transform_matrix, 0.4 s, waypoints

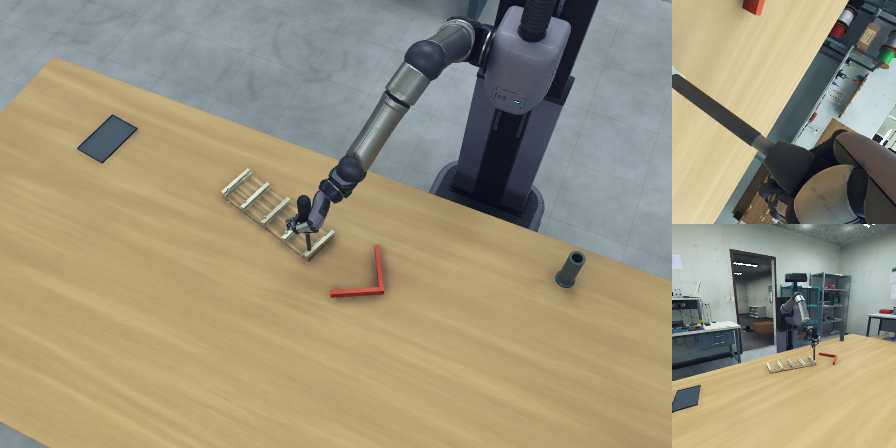R 679 -343 145, 43 -80 -42, 87 49 -5, 0, tips 13 39 101, 20 39 104, 4 32 98, -9 33 66. Base. Camera 1410 157 1552, -47 -24 -85, -44 90 -1
matrix: -0.247 0.871 0.425 0.679 0.345 0.489 -0.801 -0.343 -0.905 -0.051 -0.421 0.145; gripper: 0.000; thumb: 0.013 0.039 0.101; index: 0.020 0.039 0.104; middle: 0.004 0.032 0.098; ring: -0.009 0.033 0.066
base: 0.000 0.000 0.000

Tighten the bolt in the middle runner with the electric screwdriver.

matrix: -0.248 0.870 0.425 0.682 0.347 0.490 -0.800 -0.335 -0.905 -0.051 -0.423 0.146; thumb: 0.012 0.057 0.092; index: 0.013 0.020 0.093; middle: 0.003 0.028 0.096; ring: -0.009 0.034 0.055
